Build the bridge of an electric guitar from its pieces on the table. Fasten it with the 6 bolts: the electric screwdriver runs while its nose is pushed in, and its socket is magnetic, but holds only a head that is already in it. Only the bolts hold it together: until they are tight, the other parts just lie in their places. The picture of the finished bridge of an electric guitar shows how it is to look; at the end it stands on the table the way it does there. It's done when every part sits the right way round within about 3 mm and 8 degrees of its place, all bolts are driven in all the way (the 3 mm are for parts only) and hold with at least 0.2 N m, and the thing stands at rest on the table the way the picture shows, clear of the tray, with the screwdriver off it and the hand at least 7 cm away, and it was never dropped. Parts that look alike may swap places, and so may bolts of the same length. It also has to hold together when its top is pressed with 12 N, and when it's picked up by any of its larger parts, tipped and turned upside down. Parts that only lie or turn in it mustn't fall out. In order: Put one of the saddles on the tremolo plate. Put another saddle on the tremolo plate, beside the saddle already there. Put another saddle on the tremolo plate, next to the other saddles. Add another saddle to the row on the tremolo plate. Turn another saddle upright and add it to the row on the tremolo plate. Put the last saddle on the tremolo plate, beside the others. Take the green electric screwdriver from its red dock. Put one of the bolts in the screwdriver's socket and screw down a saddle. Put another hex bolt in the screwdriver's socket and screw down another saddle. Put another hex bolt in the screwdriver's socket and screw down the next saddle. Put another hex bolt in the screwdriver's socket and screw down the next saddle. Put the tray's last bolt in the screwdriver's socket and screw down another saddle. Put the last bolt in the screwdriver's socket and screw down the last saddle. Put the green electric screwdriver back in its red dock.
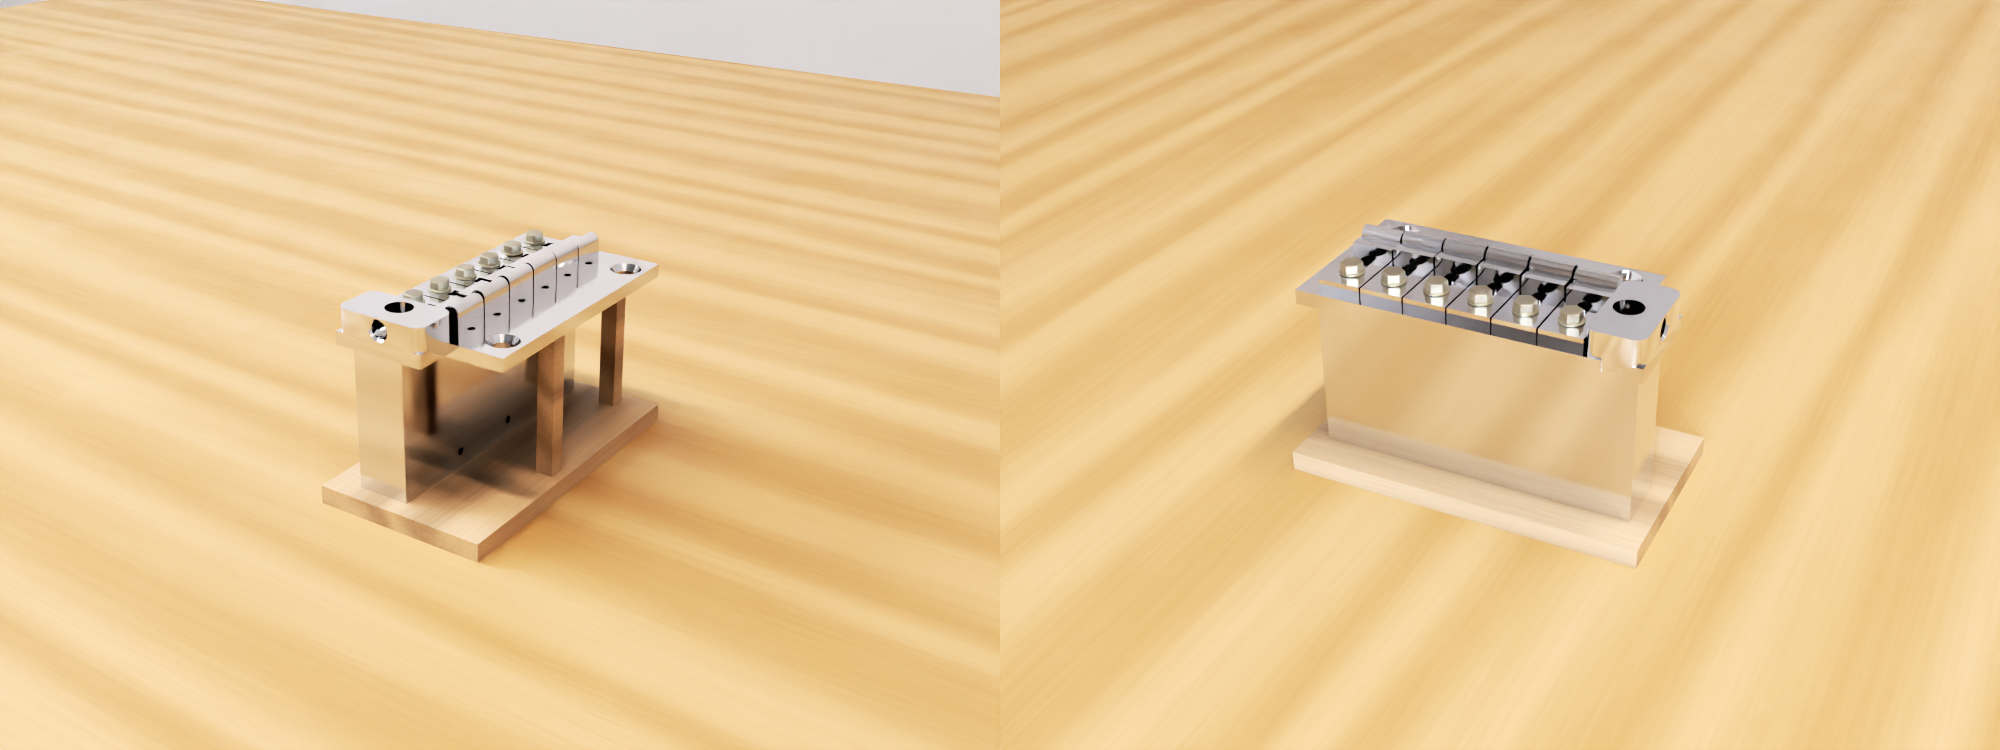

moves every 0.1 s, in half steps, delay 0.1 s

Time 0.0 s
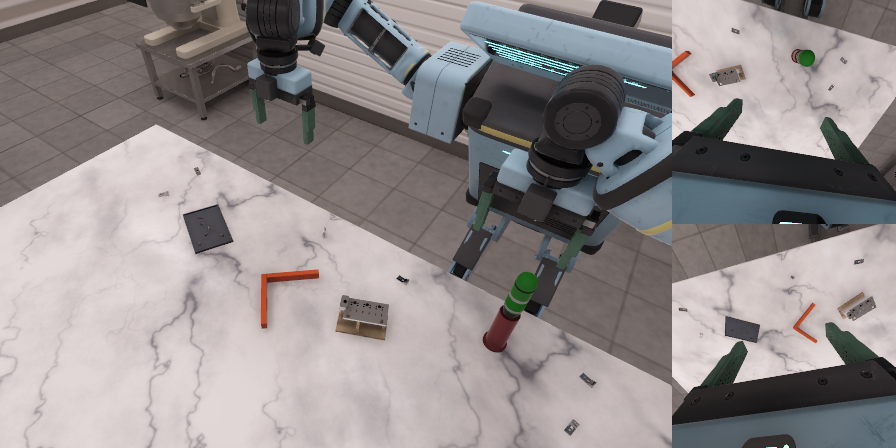C545 R477617429500600500581500441110e501578501 L568613351500600500581500441110e629593320

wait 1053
B499498500
B498494500
B497489500
B495484500
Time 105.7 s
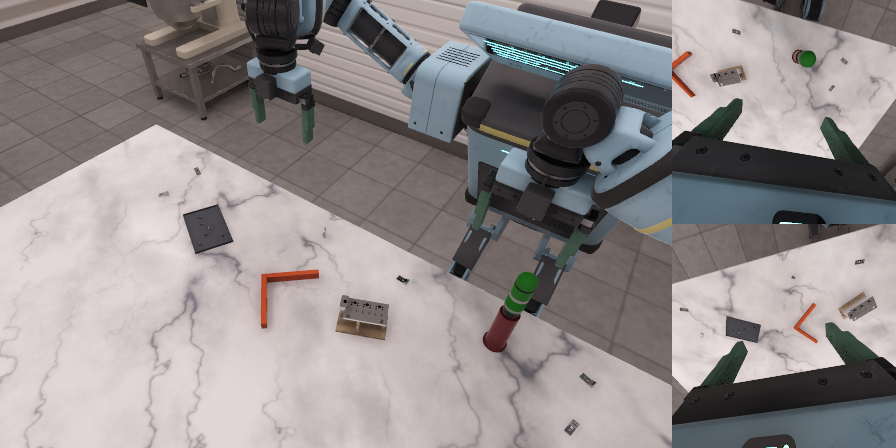C545 R477617430500600500581500441110e500578502 L567613352500600500581501441110e629593321

B493479500
B491474500
B490471500
B490468500
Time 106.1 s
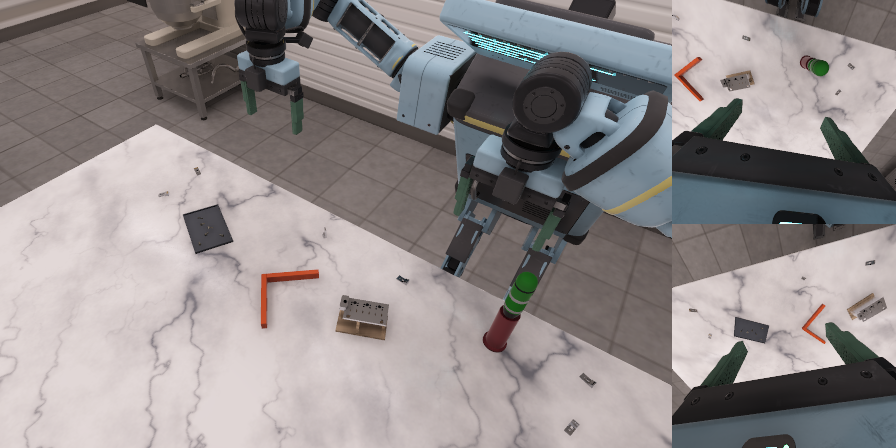C545 R471617438500600500581500441110e495578509 L561613361500600500581501441110e623593328

B489466500
B488464500
B488463500
B488463500
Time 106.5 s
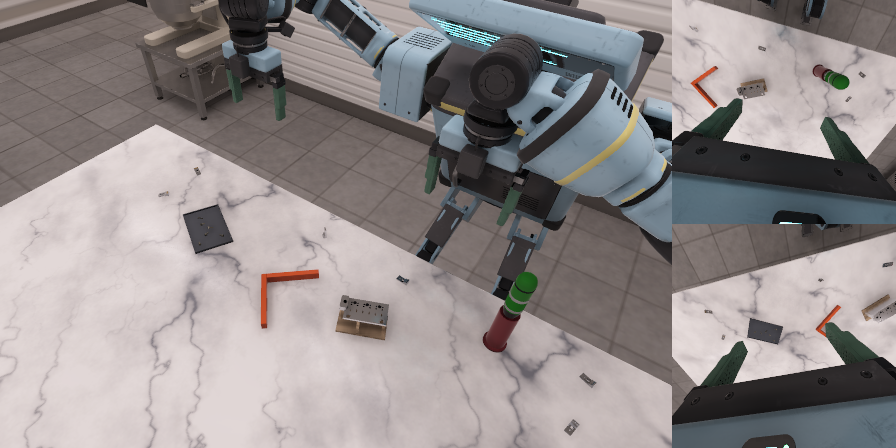C545 R461617451500600500581500441110e486578521 L551613374500600500581500441110e614593340

B488464500
B489466500
B490468500
B490471500
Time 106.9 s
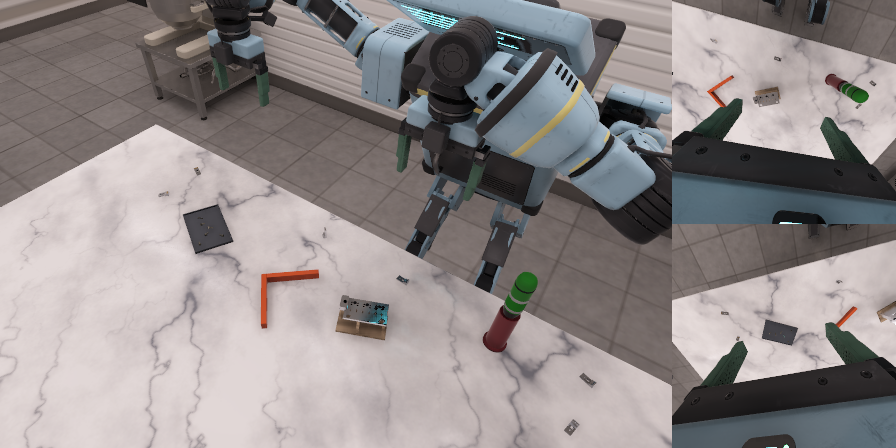C545 R451617465500600500581500441110e476578535 L542613387500600500581500441110e604593354

B491475500
B493479500
B495483500
B496488501
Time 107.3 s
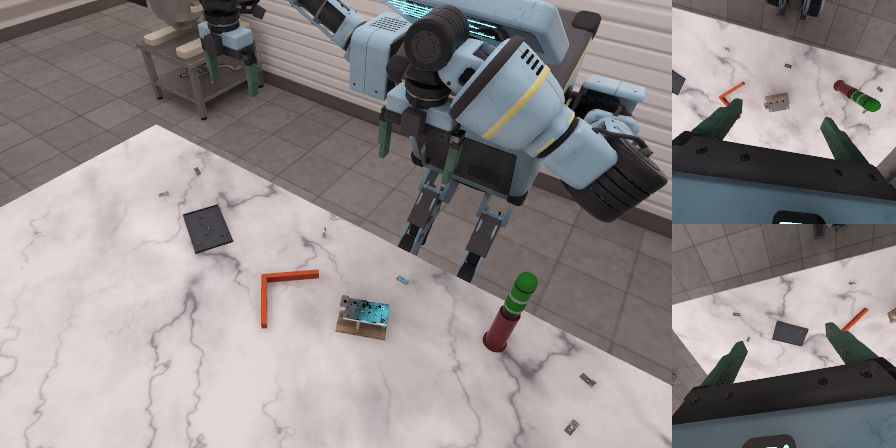C545 R445617474500600500581500441110e469578545 L535613396500600500581500441110e597593364

B498494501
hold
hold
hold
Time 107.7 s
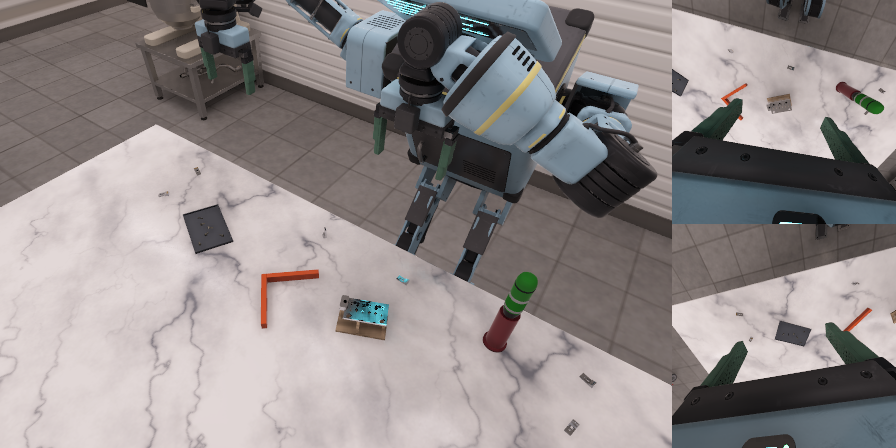C545 R444617475500600500581500442110e467578547 L534613398500600500581500442110e596593366

hold
hold
hold
hold
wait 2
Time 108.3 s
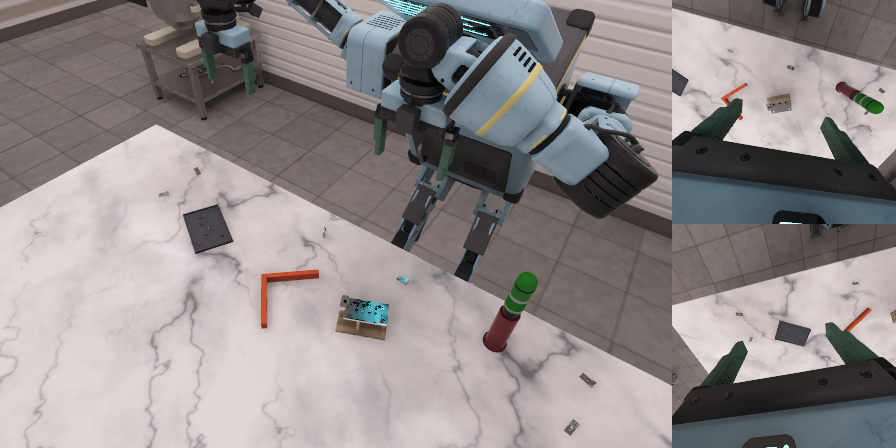C545 R444617475500600500581500442110e467578547 L534613397500600500581500442110e596593366

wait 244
L500500500500500500460
L502504493500492500460e512492498
L506510485500482500460e526480494
L510520471500466500460e542470491
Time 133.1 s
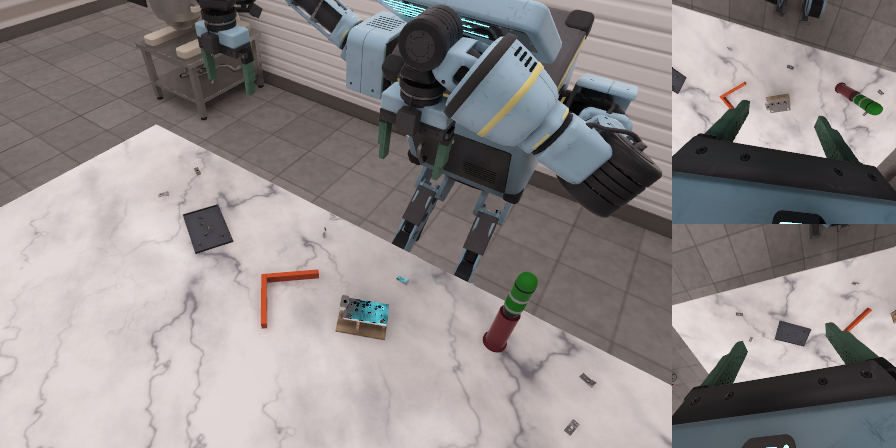C545 R444617475500600500581500442110e467578547 L534614397500600500583500445085e597592366

L513530459500450500460e555462491
L516542448501440502500e560464492
L519542441501434502500
L520544439500430500500e544504484
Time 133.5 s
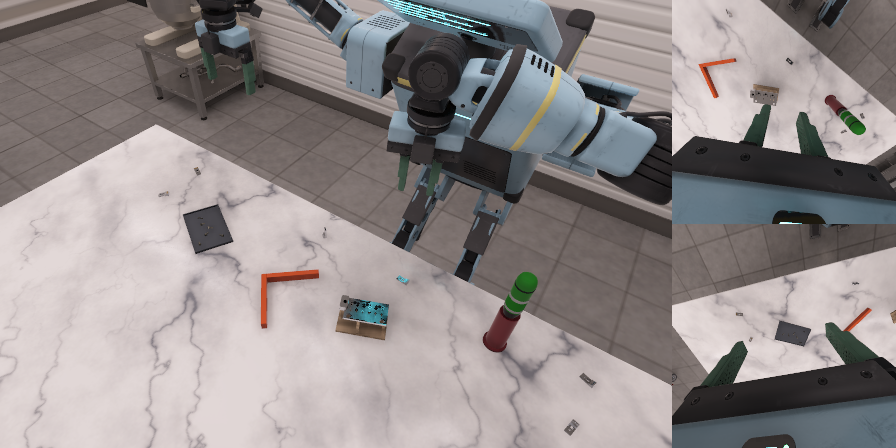C545 R444617475500600500581500442110e467578547 L537621387499600500598501480037e607585364

L521546441500430500500
L523542443500432500500
L524542441500432500500
L524540441500430500500e537512488
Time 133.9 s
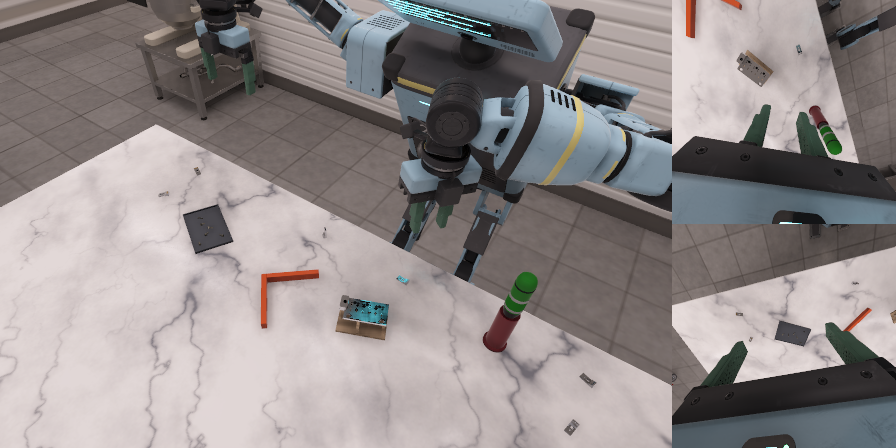C545 R444617475500600500581500442110e467578547 L542630374500600501595500532037e616587361

L525540443500430500500
L528542446498432501500
L531546449498432501500
L533546449500430500500
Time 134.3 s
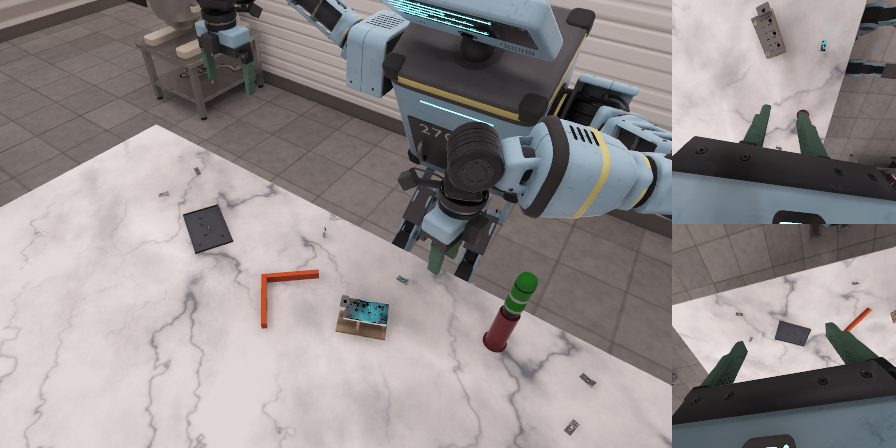C545 R444617475500600500581500442110e467578547 L548639362499600500566500575037e624591358

L533546449500430500500
L531544449500432500500
L530542452500432500500
L534538454500430500500
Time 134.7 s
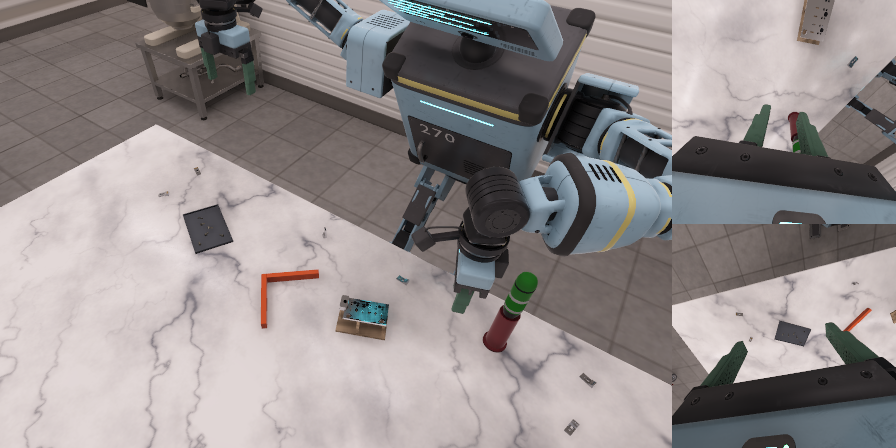C545 R444617475500600500581500442110e467578547 L555649351499600500520500598037e632596356

L541538456500430500500
L544542459500432500500
L545544463500432500500
L546542465500430500500
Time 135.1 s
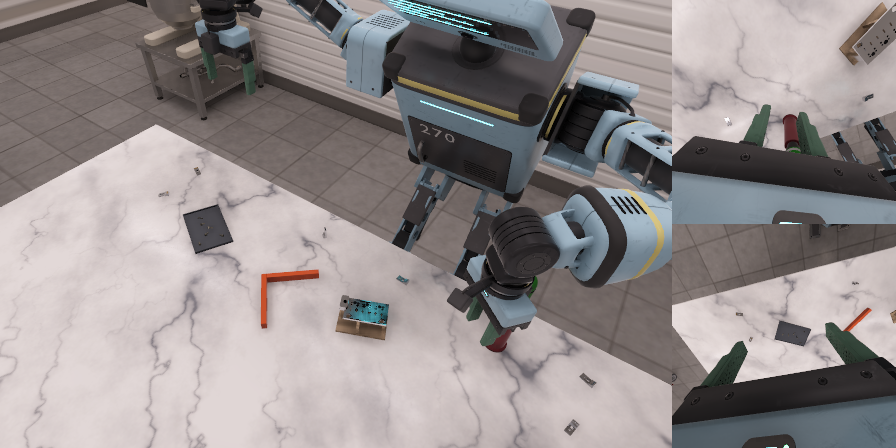C545 R444617475500600500581500442110e467578547 L563657343499600500474499597037e639600355

L550540466499430498500e539512504
L552542465499432498500
L553542467500432500500
L551542468498430501500
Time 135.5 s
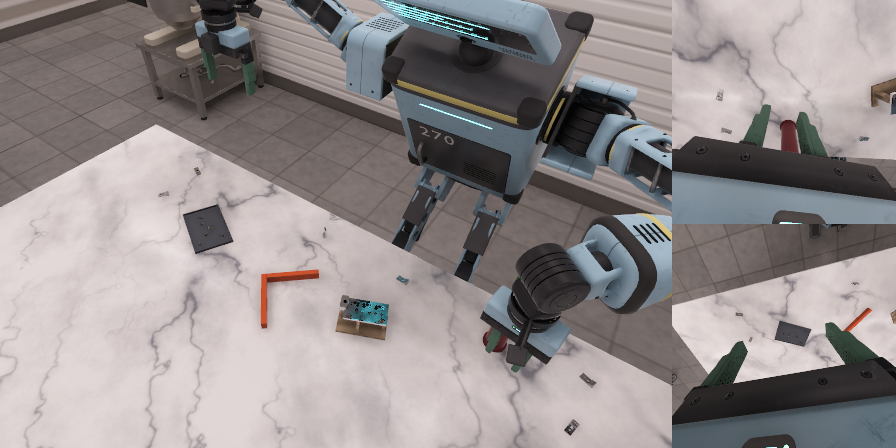C545 R444617475500600500581500442110e467579547 L575667334500600500425500566037e647604356

L554544471500430500500e536514506
L555542475500432500500
L555540478500432500500
L557544479500430500500
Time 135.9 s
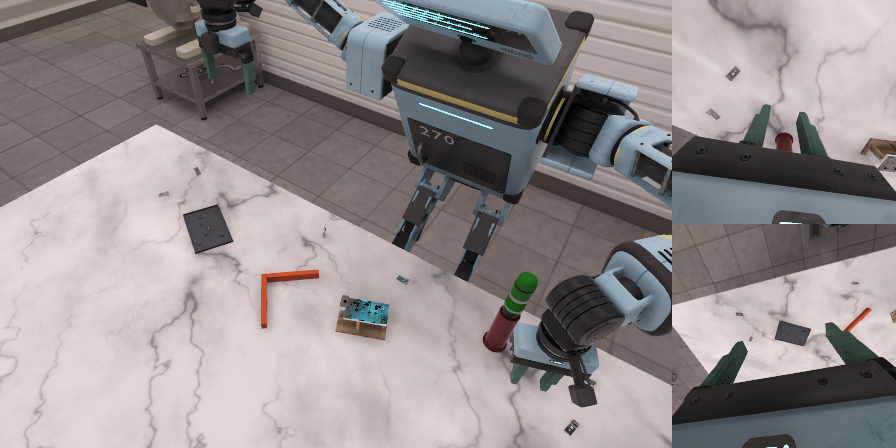C545 R444617475500600500581500442110e467578547 L585675329499600500403499526037e656608357

L559546474500430500500
L561546476500432500500
L562544478499432498500e533512512
L556542480499438498500
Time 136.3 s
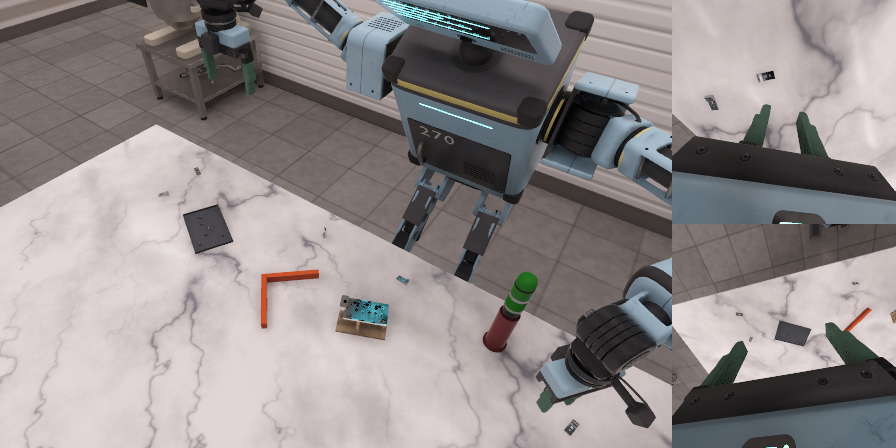C545 R444617475500600500581500442110e467578547 L599686323499600500405499468037e664612359

L543540483500450500500
L531534487500466500500
L516524492500480500500
L507512496500490500500
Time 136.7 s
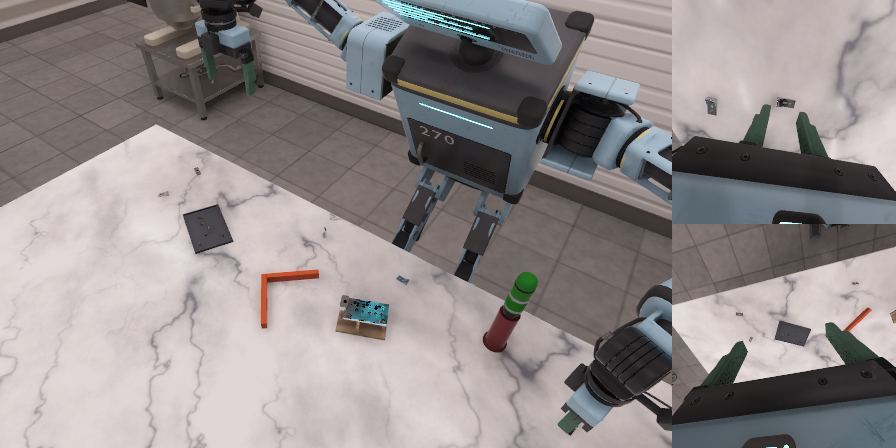C545 R444617475500600500581500442110e467578547 L608694320500600500421499439037e668615361

L500506500
hold
hold
hold
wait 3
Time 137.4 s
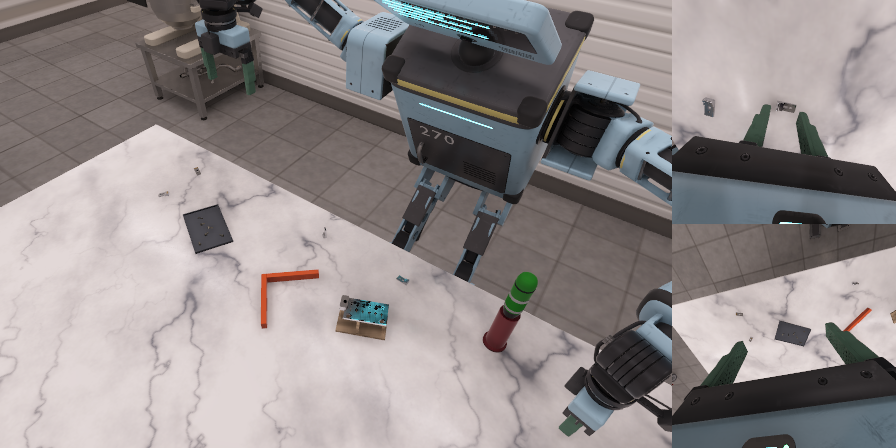C545 R444617475500600500581500442110e467578547 L608696320500600500423500437037e668616361

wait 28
L500502500
L500506500
L500508500500502500500
L498508501
L497508500
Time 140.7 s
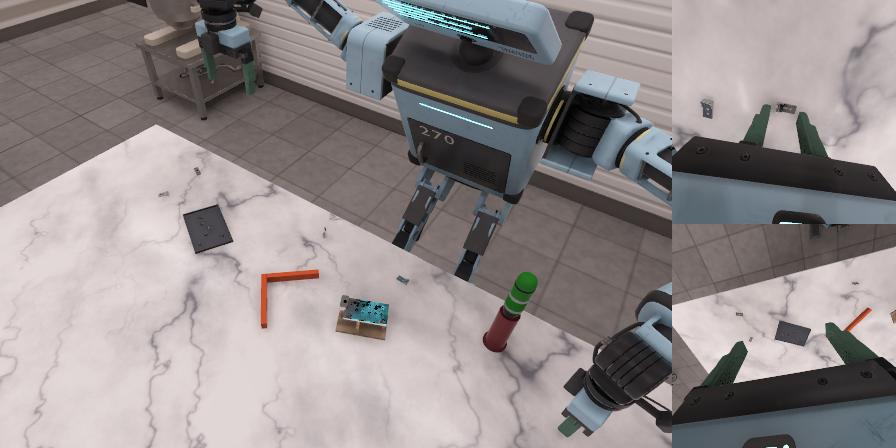C545 R444617475500600500581500442110e467578547 L608697320500600500422500437037e668616361

L499510498
L500510500
L500508500
L499504498500502500500
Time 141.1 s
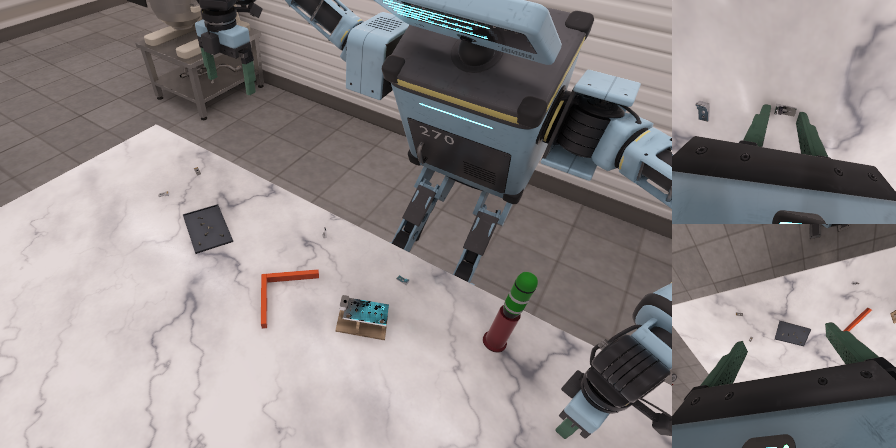C545 R444617475500600500581500442110e467578547 L608699320500600500422500437037e668617361

L499502498
hold
L500502500
L501504502
L500500500
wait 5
L501500502500500500463
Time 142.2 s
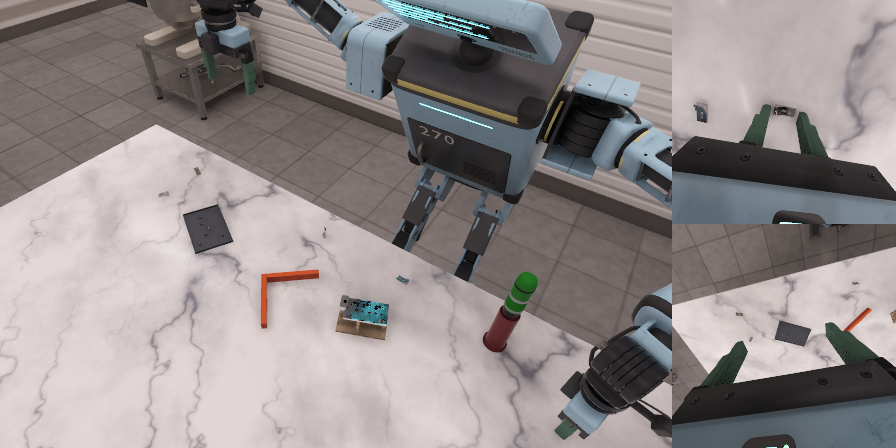C545 R444617475500600500581500442110e467578547 L608699319500600500422500438037e667617360

hold
L500500500
hold
hold
L500496500
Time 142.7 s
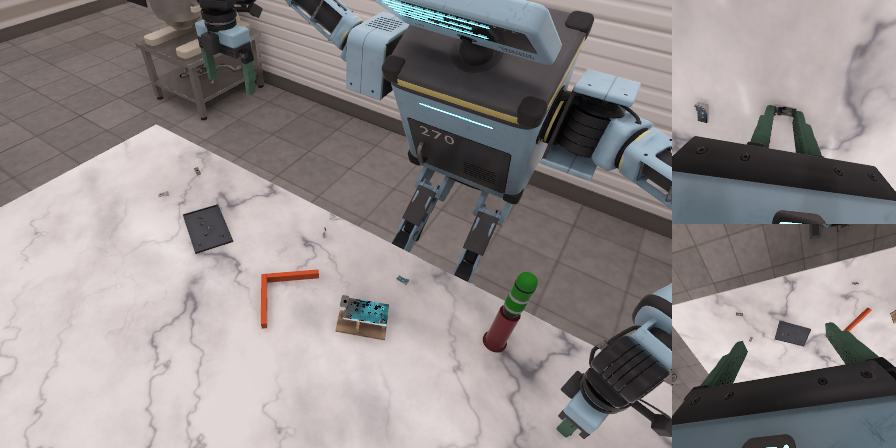C545 R444617475500600500581500442110e467578547 L608699320500600500422500438027e667617361

L500490500
L502488499
L502488499
L500490500
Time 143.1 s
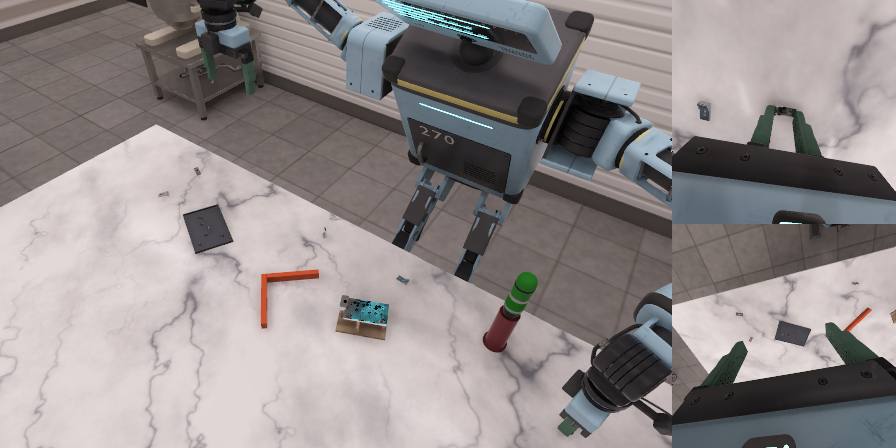C545 R444617475500600500581500442110e467578547 L608697319500600500422499438027e668617361

L500492500
hold
hold
hold
